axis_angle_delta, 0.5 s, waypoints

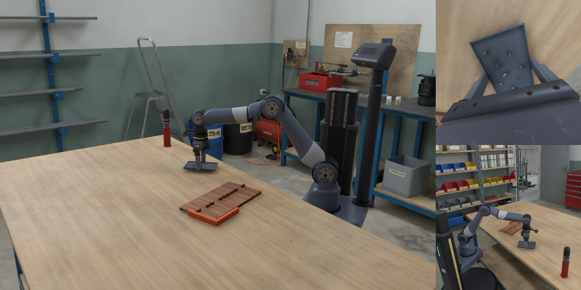R 209 -550 24, 0 1 -100, -95 -30 0, 96. Base. Camera 1689 349 660, -84 -46 -30, -48 88 0

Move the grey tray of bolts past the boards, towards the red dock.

position: 0.2 0.1 -0.4; rotation: -0.88 0.13 -0.46 0.1; gripper: 8.6
base: 0.0 0.0 0.0
